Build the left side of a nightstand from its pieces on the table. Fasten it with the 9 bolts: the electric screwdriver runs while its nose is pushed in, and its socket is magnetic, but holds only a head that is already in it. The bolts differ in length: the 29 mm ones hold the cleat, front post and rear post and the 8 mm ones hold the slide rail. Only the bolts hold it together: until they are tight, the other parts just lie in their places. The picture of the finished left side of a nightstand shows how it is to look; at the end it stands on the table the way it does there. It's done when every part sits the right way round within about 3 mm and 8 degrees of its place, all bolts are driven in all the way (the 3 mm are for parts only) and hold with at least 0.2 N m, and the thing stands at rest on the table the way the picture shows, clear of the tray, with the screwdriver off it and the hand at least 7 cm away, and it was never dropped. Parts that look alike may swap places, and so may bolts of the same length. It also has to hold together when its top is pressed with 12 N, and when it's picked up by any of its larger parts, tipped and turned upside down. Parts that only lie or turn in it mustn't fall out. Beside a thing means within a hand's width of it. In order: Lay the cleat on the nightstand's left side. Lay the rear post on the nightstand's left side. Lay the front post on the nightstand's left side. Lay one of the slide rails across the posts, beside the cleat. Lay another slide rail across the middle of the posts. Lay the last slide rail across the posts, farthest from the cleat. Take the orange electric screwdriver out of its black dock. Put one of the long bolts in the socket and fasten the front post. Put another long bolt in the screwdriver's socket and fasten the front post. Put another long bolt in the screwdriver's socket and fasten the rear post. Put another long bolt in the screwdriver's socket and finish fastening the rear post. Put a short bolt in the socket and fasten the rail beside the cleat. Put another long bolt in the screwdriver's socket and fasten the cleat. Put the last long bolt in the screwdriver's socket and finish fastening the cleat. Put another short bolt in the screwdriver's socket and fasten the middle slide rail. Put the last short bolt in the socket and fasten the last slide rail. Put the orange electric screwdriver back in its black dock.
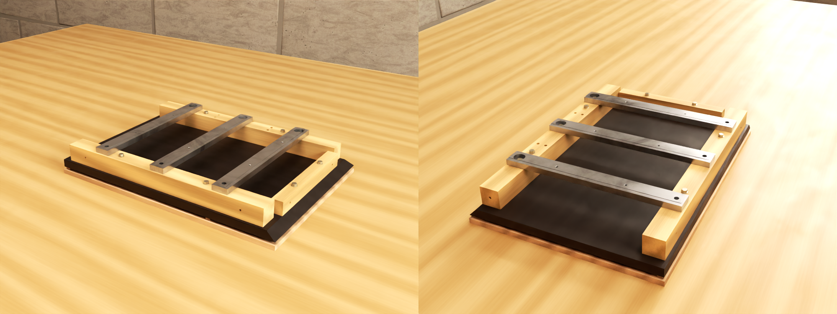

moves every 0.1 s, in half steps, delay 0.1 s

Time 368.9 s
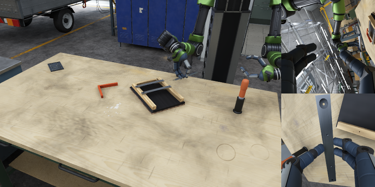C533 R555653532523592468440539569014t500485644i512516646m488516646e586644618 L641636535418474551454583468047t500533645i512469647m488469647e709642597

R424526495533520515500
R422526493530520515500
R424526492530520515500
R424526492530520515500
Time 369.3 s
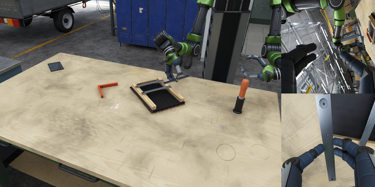C533 R542658531513598483445522581014t500485644i512516646m488516646e580641611 L641636535418474551454583468047t500533645i512469647m488469647e709642597

R425524493530520515500
R431522493528518514500
R442518496524516513500
R458512497518512510500
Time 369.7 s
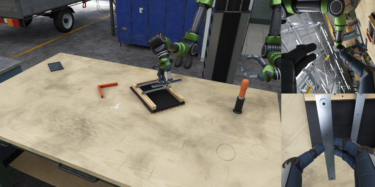C533 R530663530505600498453504588014t500485644i512516646m488516646e574637605 L641636535418474551454583468047t500533645i512469647m488469647e709642597

R473506499
R489500500506504503500
Rt500518492
hold
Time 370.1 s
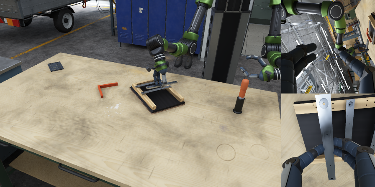C533 R525665530502600505457496590014t500485644i512516646m488516646e573636603 L641635535418474551454583468047t500533645i512469647m488469647e709642597

hold
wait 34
R503502500
R504510496501500499500
R508522489503500494500
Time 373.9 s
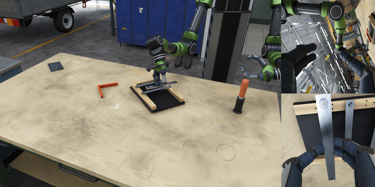C533 R525665529502600505457496590014t500485644i512516646m488516646e573636603 L641635535418474551454583468047t500533645i512469647m488469647e709642597

R511534480504500493500
R513542476504500493500
R513546476504500493500
R511542483
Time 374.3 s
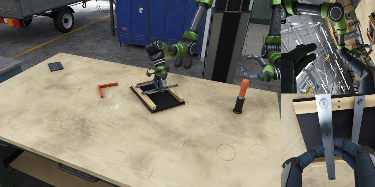C533 R527672526506600508457495590014t500485644i512516646m488516646e572635601 L641636535418474551454583468047t500533645i512469647m488469647e709642597

R507538490
R506532497
R503528500
R503520500
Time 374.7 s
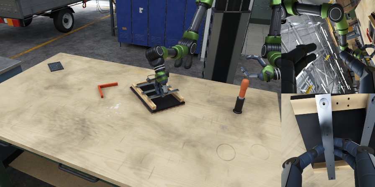C533 R527678525507599508457495590014t500485644i512516646m488516646e572635600 L641635535418474551454583468047t500533645i512469647m488469647e709642597

R501514501
R501508501
hold
hold
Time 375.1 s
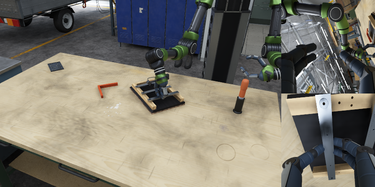C533 R527680524507599508457496590014t500485644i512516646m488516646e573635601 L641636535418474551454583468047t500533645i512469647m488469647e709642597

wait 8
Rt500517492i500485494m500484493
R503498503500500497500t500513495i500489496m500487495
R504500501t500509497i500491497m500489496
R504502501t500508498i500493498m500491497
Rt500507498i500494498
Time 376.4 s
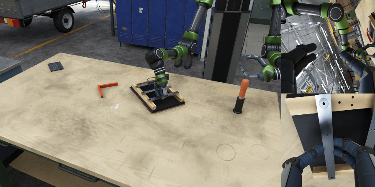C533 R528681525508599508457496590015t500484644i512516646m488516646e572635601 L641635535418474551454583468047t500533645i512469647m488469647e709642597

R501502501t500506498m500493498
R501502501i500495499
Rt500506498i500496499m500494498
hold
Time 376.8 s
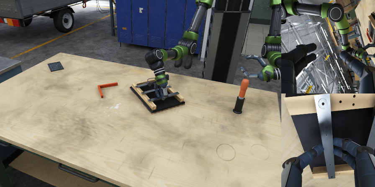C533 R528681524508599508457496590016t500484645i512516646m488516646e572635601 L641635535418474551454583468047t500533645i512469647m488469647e709642597

Rt500505498i500496499
Rm500494498
hold
Ri500497499
Rm500495498
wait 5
R500500503501502499500
R499500504501502496500
hold
R500500503
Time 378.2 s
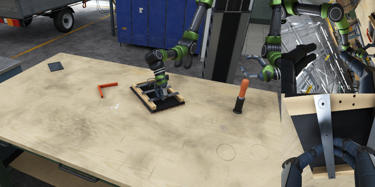C533 R528682525509599509458496590016t500483645i512516646m488516646e572634600 L641635535418474551454583468047t500533645i512469647m488469647e709642597

R501500504
Rt500504499i500496499m500497499
R501498504
R500498503
Rt500505499
hold
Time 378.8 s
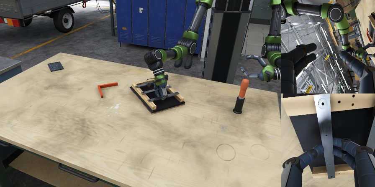C533 R527682525510599509458496591013t500485644i512515645m488515645e572634600 L641635535418474551454583468047t500533645i512469647m488469647e709642597

R501500501t500505498
Rm500496499
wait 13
Rt500503500i500498500m500498500
Rt500501500i500499500m500499500
Rt500499500i500501500m500501500
Rt500497500i500503500m500503500
R501498501t500496500i500504500m500504500
Rt500493500i500506500m500506500
Rt500494500i500506500m500506500
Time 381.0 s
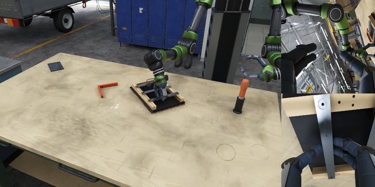C533 R527682525510599509458496591021t500480645i512519646m488519646e572634600 L641636535418474551454583468047t500533645i512469647m488469647e709642597

Rt500495501m500505501
Rt500497501i500503501
hold
R503496503t500496500i500504500m500504500
R503494503
R503486503t500494500i500506500m500506500
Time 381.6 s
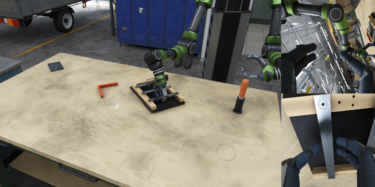C533 R527682525510599509458496591034t500474645i512525646m488525647e572634600 L641635535418474551454583468047t500533645i512469647m488469647e709642597

R501468501
R501450501t500495500i500505500m500505500
R501436501
R501432501
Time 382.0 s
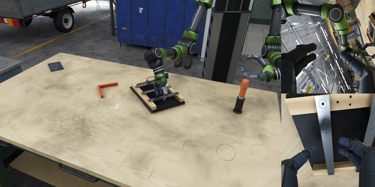C533 R527677525510599509458496591045t500468645i512530646m488530647e571634600 L641635535418474551454583468047t500533645i512469647m488469647e709642597

R501438501i500501500
R501450501
hold
hold
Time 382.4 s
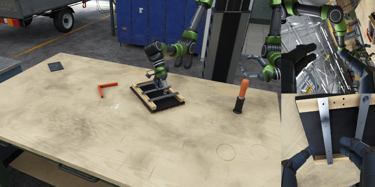C533 R527668525510599509458496591048t500467645i512532646m488532647e570633599 L641635535418474551454583468047t500533645i512469647m488469647e709642597

hold
hold
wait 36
R501490501 L501492501
R501474501e500476497 L501478501e499476496
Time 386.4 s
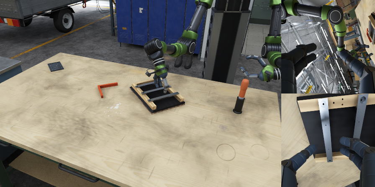C533 R527667525510599509458496591048t500467645i512532646m488532647e570633598 L641635535418474551454583468047t500533645i512469647m488469647e709642597

R501456501e500456497 L503458503e499456496
R503438503e500436497 L503440503e500436497
R503430503e501426499 L503430503e500424497
R503426503e501422499 L503426503e500420497
